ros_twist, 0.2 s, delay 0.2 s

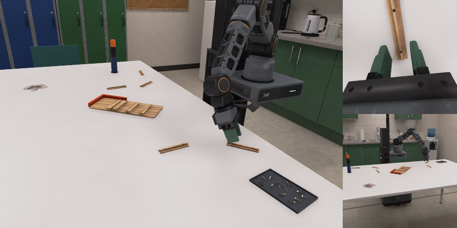R 380 -382 39, 32 28 -91, 66 -75 0, 36. Base. Camera 991 -933 469, -82 41 -41, 43 90 3

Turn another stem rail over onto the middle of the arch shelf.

twist: {linear: {x: 0.000, y: 0.000, z: -0.028}, angular: {x: 0.00, y: 0.00, z: 0.00}}
gripper: {position: 0.036}
cmd_vel: {linear: {x: 0.000, y: 0.000}, angular: {z: 0.00}}
